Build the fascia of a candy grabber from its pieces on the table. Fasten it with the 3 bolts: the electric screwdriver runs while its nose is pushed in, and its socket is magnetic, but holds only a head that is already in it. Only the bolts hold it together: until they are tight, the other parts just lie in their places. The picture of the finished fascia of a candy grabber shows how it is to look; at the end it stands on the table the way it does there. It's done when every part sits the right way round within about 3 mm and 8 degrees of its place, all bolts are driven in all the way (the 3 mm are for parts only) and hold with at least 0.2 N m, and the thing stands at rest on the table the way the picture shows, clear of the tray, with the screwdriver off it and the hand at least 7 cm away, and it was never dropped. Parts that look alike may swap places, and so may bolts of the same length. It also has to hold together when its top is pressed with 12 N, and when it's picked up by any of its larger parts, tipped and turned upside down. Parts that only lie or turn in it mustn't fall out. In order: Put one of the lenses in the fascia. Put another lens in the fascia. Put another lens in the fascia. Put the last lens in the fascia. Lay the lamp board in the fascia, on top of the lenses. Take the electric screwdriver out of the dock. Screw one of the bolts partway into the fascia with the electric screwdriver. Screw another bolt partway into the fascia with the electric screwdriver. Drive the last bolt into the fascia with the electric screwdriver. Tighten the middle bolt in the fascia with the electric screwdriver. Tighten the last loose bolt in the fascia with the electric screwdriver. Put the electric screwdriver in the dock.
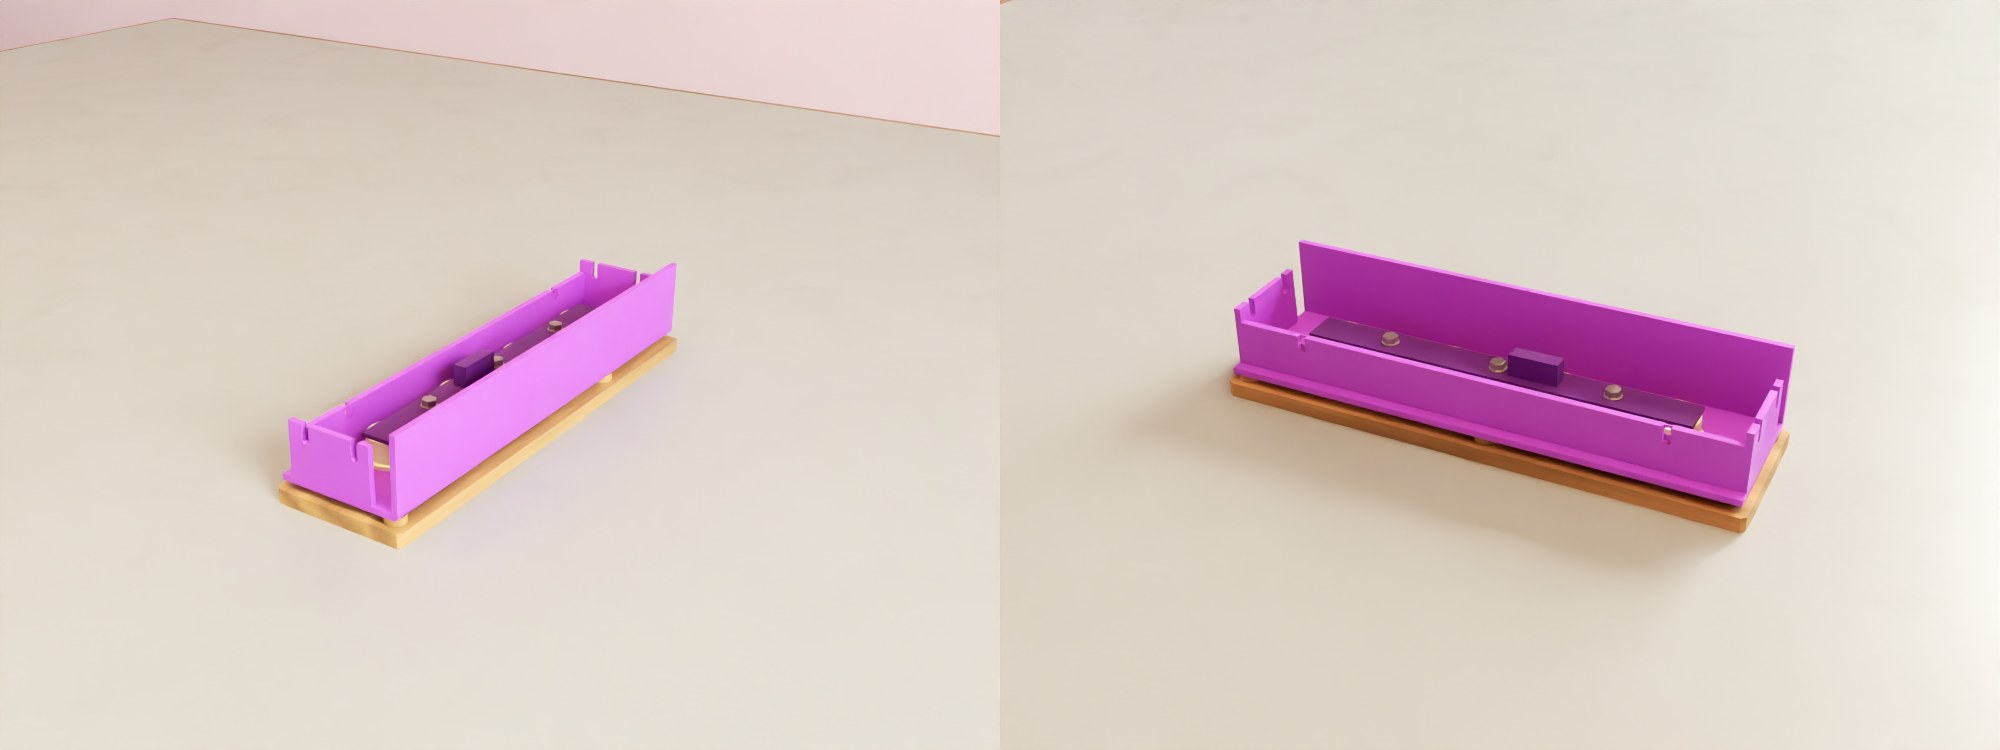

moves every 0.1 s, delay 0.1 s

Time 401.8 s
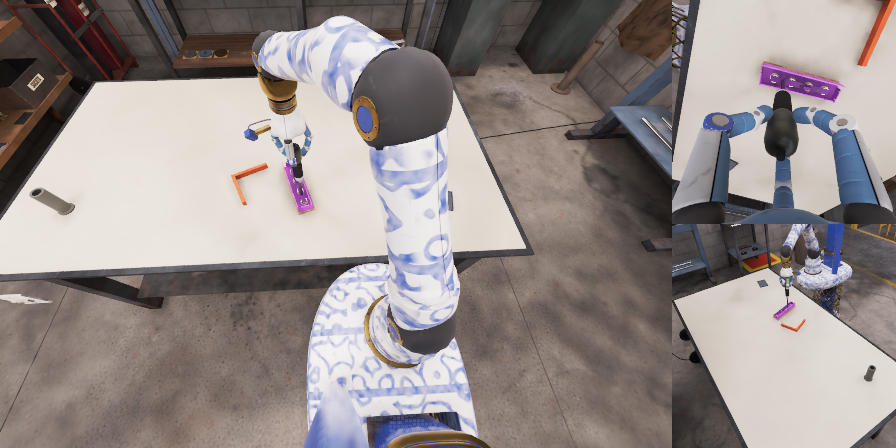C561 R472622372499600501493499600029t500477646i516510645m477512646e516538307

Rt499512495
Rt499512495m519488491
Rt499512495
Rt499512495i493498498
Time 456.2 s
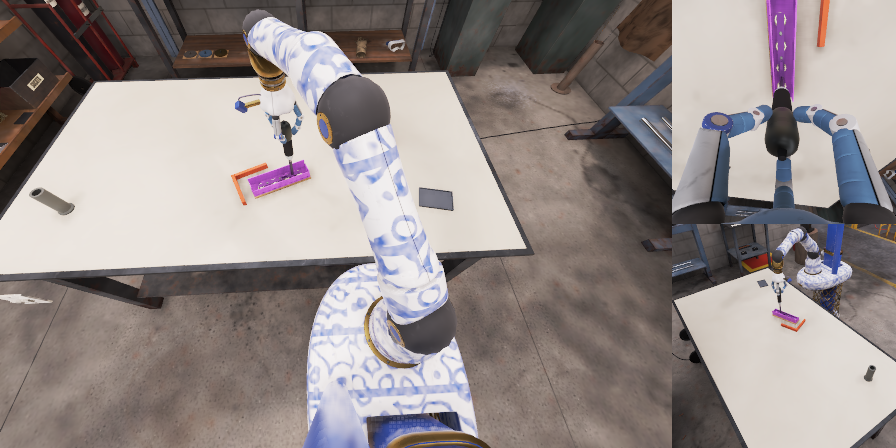C561 R464622394499600504510496599030t500476646i518511646m479512646e506553322

Rt499512495
Rt499512495
Rt499512495
Rt499512495
Rt499512495
Rt499512495
Rt499512495
R500500500500501500500t499517492i488493494m523481485
R499499500500503499500t499523488i481489489m529477478
R498499500500506498500t499524488m530477478
R497499500500509498500t499524488
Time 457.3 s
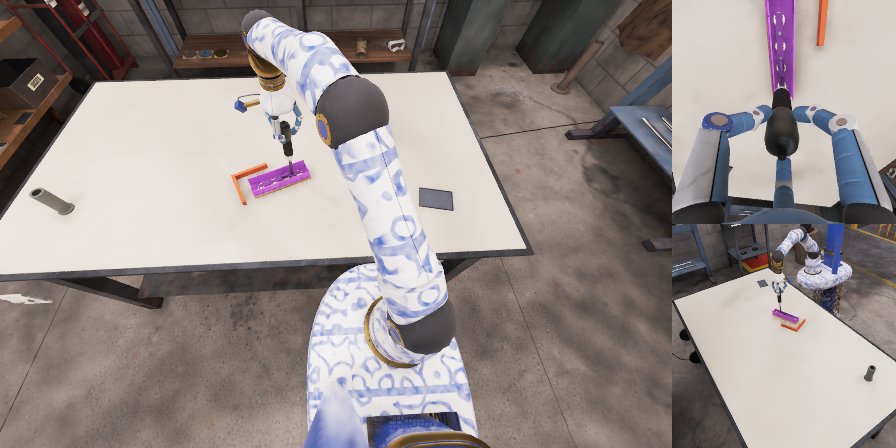C561 R463622394500600504514496599028t500476646i517510646m479512646e505554322

R496498500500512498500t499523489m527478480
R495498501500513497500t499523489
R495498501499514497500t499523489i481491490
R496499501499514498500t499523489
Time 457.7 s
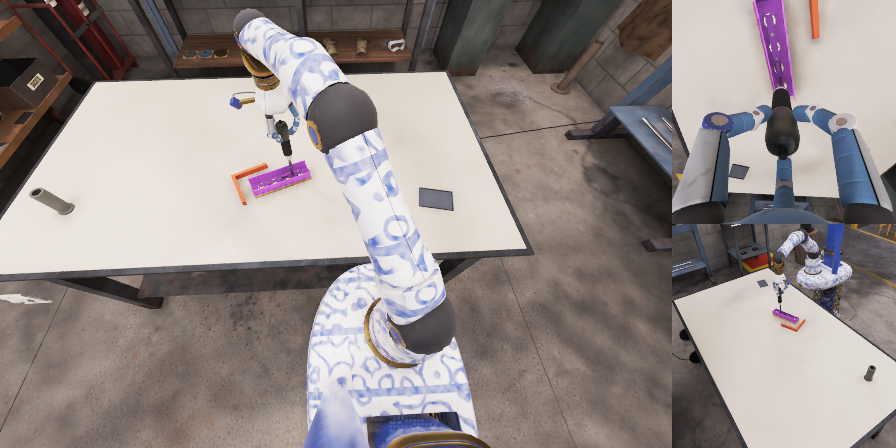C561 R461622395504600503532496595028t500476646i518509646m480512646e501558323

R498499501500514498500t499523488m527477480
R500499500501513499500t499523488
R500499499500512500500t499523488i481492490
R501499500500511500500t499523489m526477480
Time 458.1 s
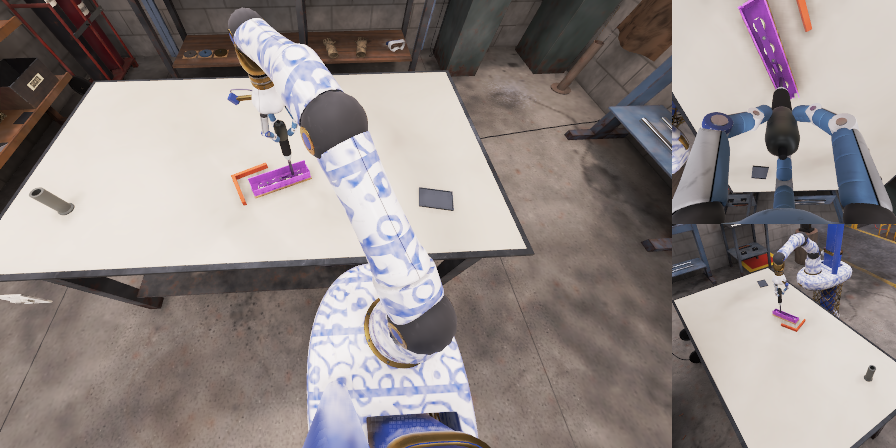C561 R461622395506600502548495588028t500476646i518509646m480512646e500560324

R500499500500509500500t499523488
R500499500500508500500t499523488m525477480
R500499500500507500500t499523488
Rt499523488m525476480
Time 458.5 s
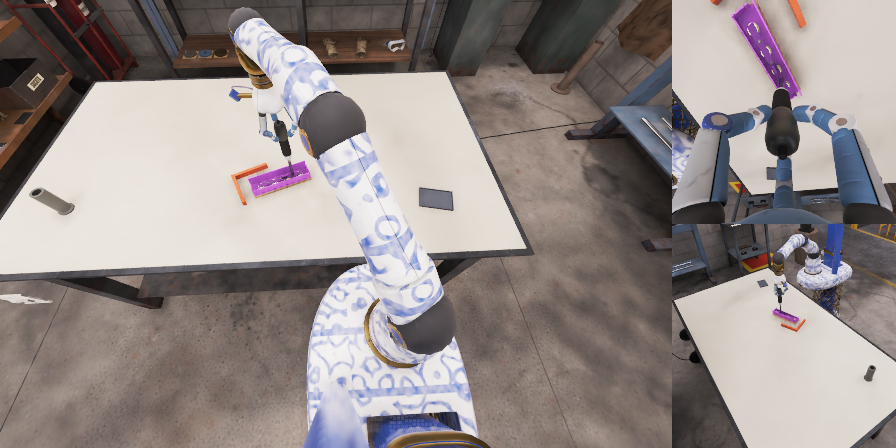C561 R461622395506600501559496580028t500476646i518510646m480512646e499560324

Rt499523489i482492491
Rt499523489
Rt499523489
Rt499523489
Rt499523489
Rt499523488
Rt499523488
Rt499523488i483493491
Rt499523488
Rt499523488
Rt499523488
Rt499523489
Rt499523489i483493492
Rt499523489
Rt499523489m525475481
Rt499523489
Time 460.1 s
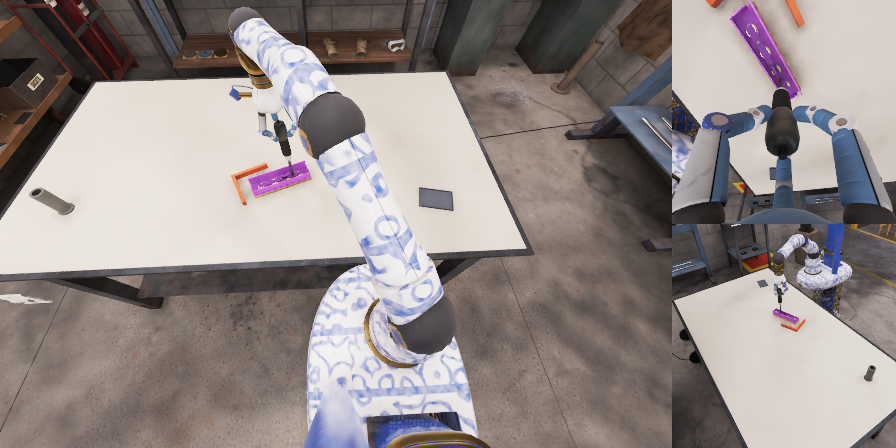C561 R461622395506600501561496579028t500476646i518510646m480512646e499561324

Rt499523489i484493492
Rt499523488
Rt499523488m525476480
Rt499523488
Rt499523488
Rt499523488
Rt499523488
Rt499523488i485493492
Rt499523488
Rt499523488
Rt499523488m525475480
Rt499523488
Rt499523488
Rt499523488
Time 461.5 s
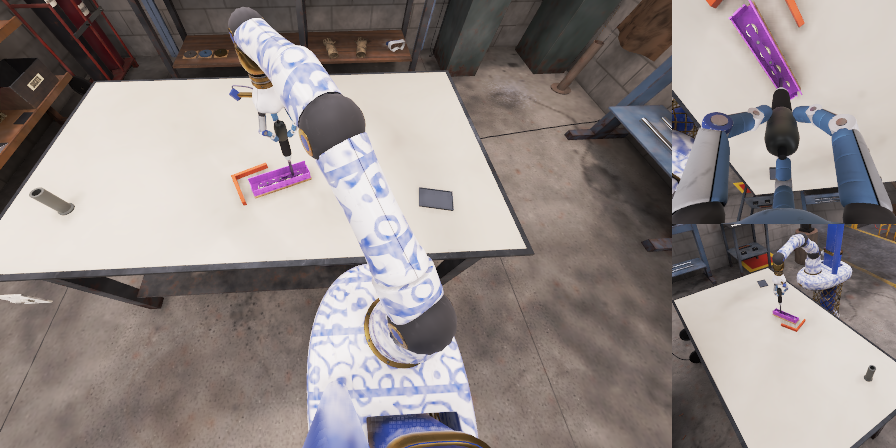C561 R461622395506600501561496579029t500476646i517510646m479511646e499561324

Rt499523488i485493493
Rt499523488
Rt499523488
Rt499523488
Rt499523488
Rt499523488
Rt499523488
Rt499523488
Rt499523488
Rt499523488
Rt499523488
Rt499523488
Rt499523488
Rt499523488
Rt499523488
Rt499523488
Rt499523488
Rt499523488
Rt499523488
Rt499523488
Rt499523488
Rt499523488
Rt499523488
Rt499523488
Rt499523488
Rt499523488
Rt499523488
Rt499523488
Rt499523488
Rt499523489i486493493
Rt499523489
Rt499523488
Rt499523488
Rt499523488
Rt499523489
Rt499523489m524475481
Rt499523489
Rt499523488
Rt499523488
Rt499523488
R501499500500504500500t499523489
R502499499501509501500t499523489
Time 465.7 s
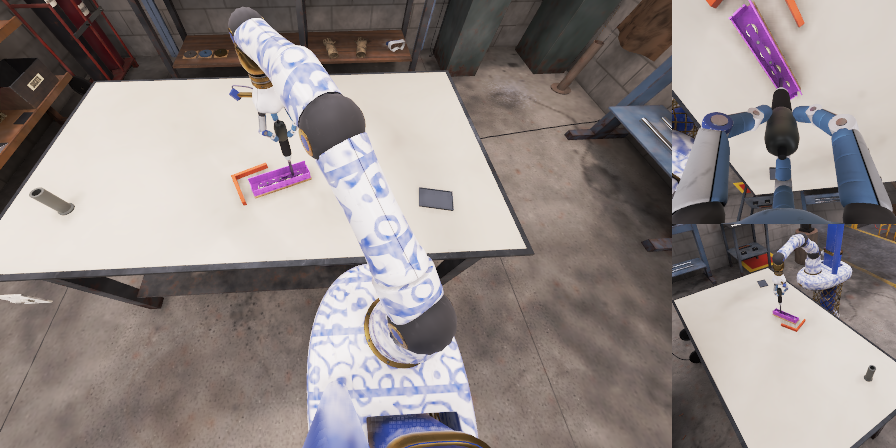C561 R461622395506600501561496579029t500476646i517510646m479511646e499561324

R503499499501513501500t499523488
R504499499501516502500t498523488
R503499499501518502500t498523488i486492493
R503499499501518501500t499523488
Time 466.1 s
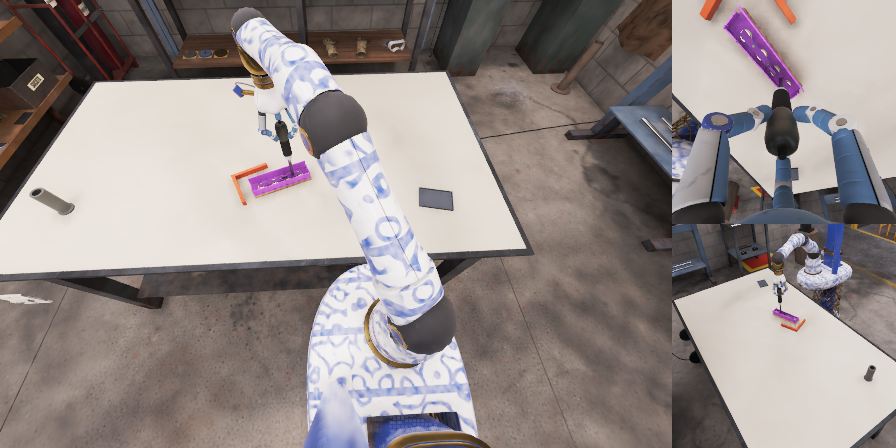C561 R462622395505600501573496568029t500476646i517510646m479511646e500559323

R502499499501516500500t499523488
R501499499500515500500t499523488
R500499499500510500500t499523488m525476480
R500499500t499523488
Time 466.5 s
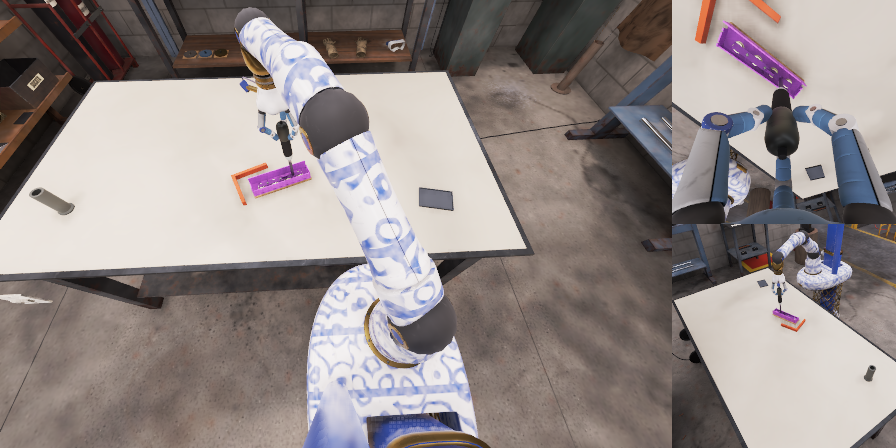C561 R463622394504600501589496546029t500476646i517510646m479511646e499558322

Rt499523488
R500499500500500500500t499523488
Rt499523488
Rt499523488
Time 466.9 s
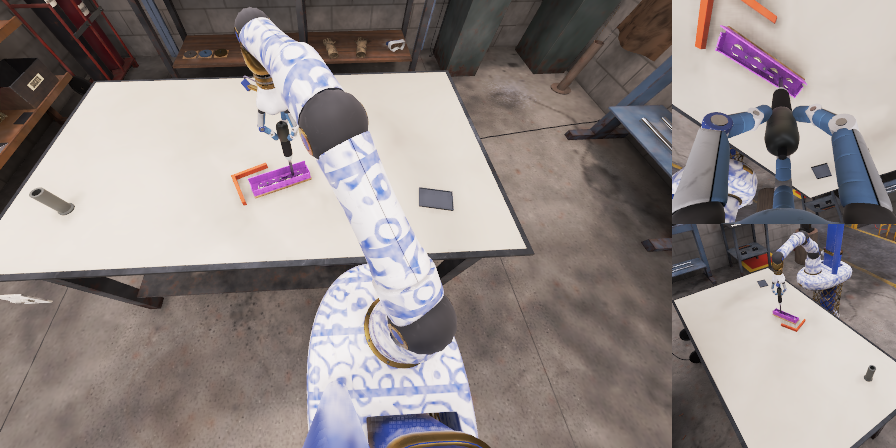C561 R463622394504600501589496545029t500476646i517510646m479511646e499558322

Rt499523488
Rt499523488
Rt499523488
Rt499523488m525476481
Rt499523488
Rt499523488
Rt499523488
Rt499523488
Rt499523488
Rt499523488
Rt499523488
Rt499523488
Rt499523488
Rt499523488
Rt499523488
Rt499523488
Rt499523488
Rt499523488
Rt499523488
Rt499523488
Rt499523488
Rt499523488
Rt499523488
Rt499523488
Rt499523488
Rt499523488
Rt499523488
Rt499523488
Rt499523488
Rt499523488
Rt499523488
Rt499523488
Rt499523488
Rt499523488
Rt499523488
Rt499523488
Rt499523488
Rt499523488
Rt499523488
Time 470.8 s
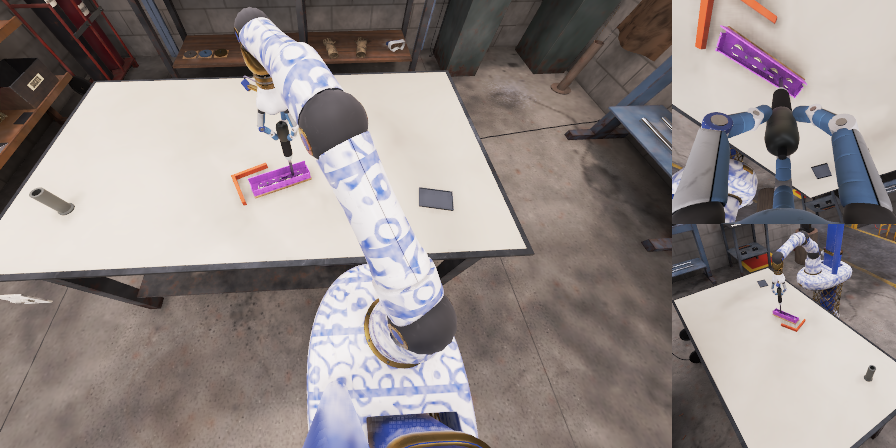C561 R463622394504600501589496545029t500476646i517510646m479511646e499558322

Rt499523488
Rt499523488
Rt499523488m524476481
Rt499523488
Rt499523488
Rt499523488
Rt499523488
Rt499523488
Rt499523488
Rt499523488
Rt499523488
Rt499523488
Rt499523488
Rt499523488
Rt499523488
Rt499523488
Rt499523488
Rt499523488
Rt499523488
Rt499523488
Rt499523488
Rt499523488
Rt499523488
Rt499523488
Rt499523488
R500501500t499523488
R500503500500501500500t499523488
R501505500t499523488
R501506500500501500500t499523488
R500505500500502500500t499523488
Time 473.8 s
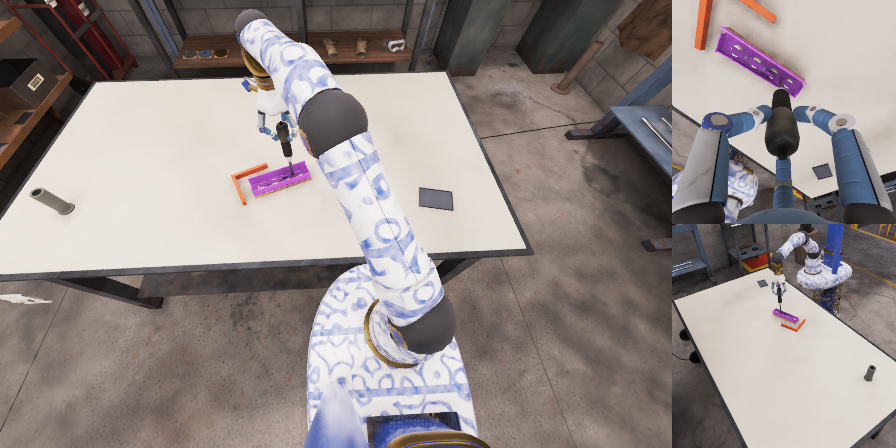C561 R463623395504600501590496544028t500476646i518509646m480511645e499558322

R500505500t499523488i484495492m523473480
R500499500500500500500t499523489i479499492m518470482
Rt499523488i478499491m516471483
Rt499523489i481496492
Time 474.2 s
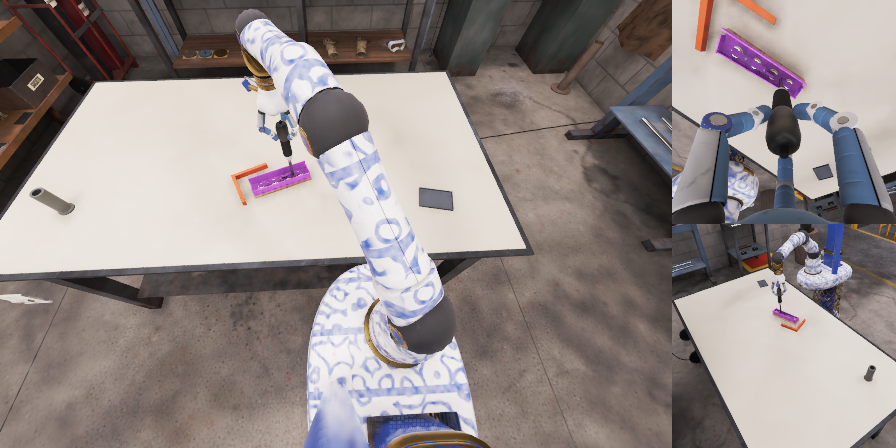C561 R463622394503600502590497544028t500476646i520509646m482512645e499558322

Rt499523488i483494492m522475482
Rt499523488
Rt499523488i486492493
Rt499523488
Rt499523488
Rt499523489i487493493m524477483
Rt499520491i489494495m521480486
R501501500t499518492i491495496m519482488
R501500501t499516493i492495496m517483489
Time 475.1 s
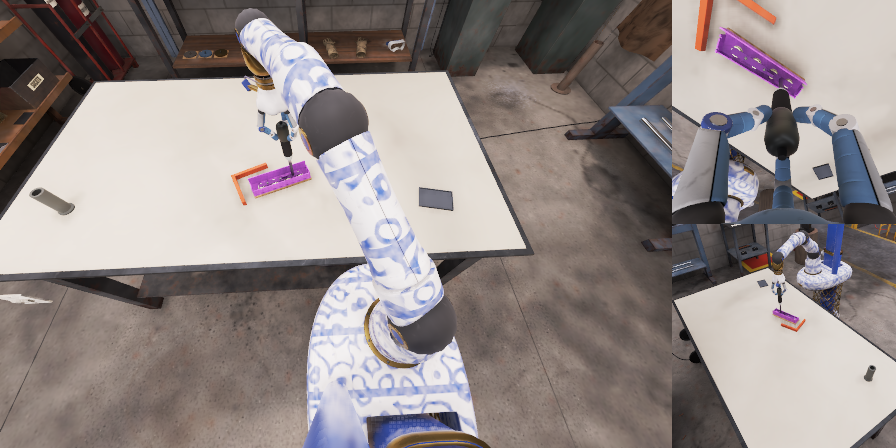C561 R463622394503600501590496544029t500476646i517510645m479510646e499558322

R500499501t499516493m517484490
Rt499515494i493496497m516484491
Rt499515494m516485491
Rt499514494i494497497m515485491
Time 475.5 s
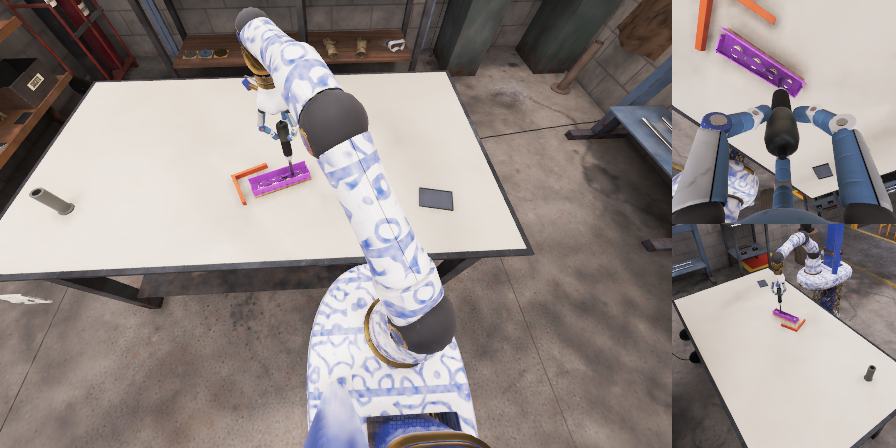C561 R463622395504600501590496544029t500476646i517510646m478510646e499558322

Rt499514494
Rt499514494
Rt499514494m515486491
Rt499514495m515486492
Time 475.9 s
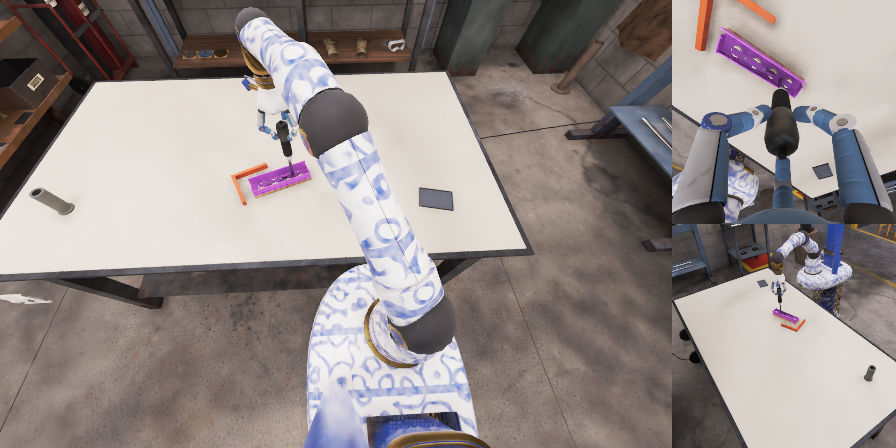C561 R463622395504600501590496544030t500476646i518510646m478510646e499558322

Rt499514495i494496498
Rt499514495
Rt499514494m514486492
Rt499514494
Rt499514494
Rt499514494
Rt499514494
Rt499514494
Rt499514494
Rt499514494
Rt499514494i494496497
Rt499514494
Rt499514494
Rt499514494
Rt499514494
Rt499514494
Rt499514494
Rt499514494
Rt499514494
Rt499514494
Rt499514494
Rt499514494
Rt499514494
Rt499514494
Rt499514494
Rt499514494
Rt499514494
Rt499514494
Rt499514494
Rt499514494
Rt499514494
Rt499514494
Rt499514494
Rt499514494
Rt499514494
Rt499514494
Rt499514494
Rt499514494
Rt499514494m514487492
Rt499514494
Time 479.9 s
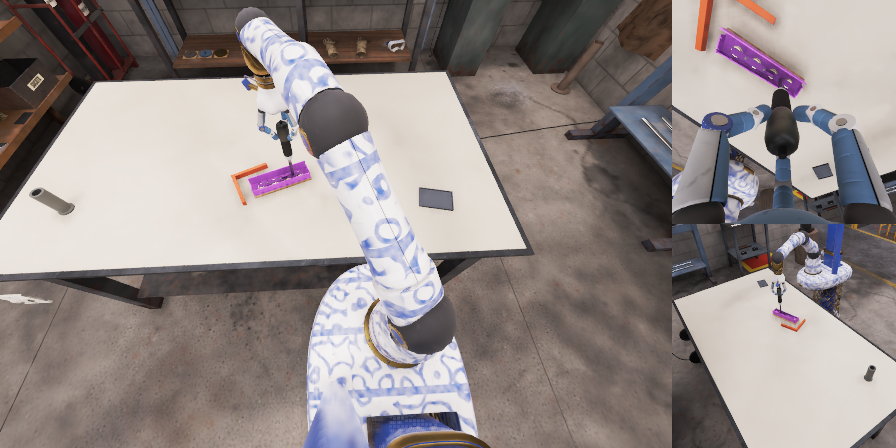C561 R463622395503600501590496544030t500476646i518510646m479511646e499558322

Rt499514494
Rt499514494m514486492
Rt499514494
Rt499514494
Rt499514494i494495497
Rt499514494
Rt499514494
Rt499514494i494496497
Rt499514494
R498500495503500498500t499522490i486491492m523481486
